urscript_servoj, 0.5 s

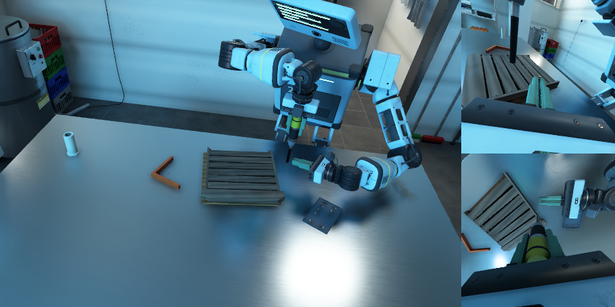R joints 137 9 -88 82 106 -97 74, 500 10 283, 0 0 -100, -1 100 0, 32. L joints 66 36 -49 97 126 -61 102, 452 37 114, -20 -97 -15, -98 21 0, 2. Torso joints 375. Base. Camera 1493 109 937, -74 -24 -63, -36 93 7
servoj([2.3902, 0.1565, -1.5421, 1.4259, 1.8557, -1.6854, 1.2849]) # right
rq_move(180) # right
servoj([1.1442, 0.6279, -0.8486, 1.6914, 2.2008, -1.0662, 1.7870]) # left
rq_move(251) # left
set_torso([0.375])
set_base([0.000, 0.000, 0.0000])

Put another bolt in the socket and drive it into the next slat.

servoj([2.4246, 0.1427, -1.5330, 1.5359, 1.8987, -1.6637, 1.4102]) # right
rq_move(221) # right
servoj([1.1513, 0.6316, -0.8466, 1.7011, 2.1996, -1.0632, 1.7974]) # left
rq_move(248) # left
set_torso([0.371])
set_base([0.000, 0.000, -0.0001])
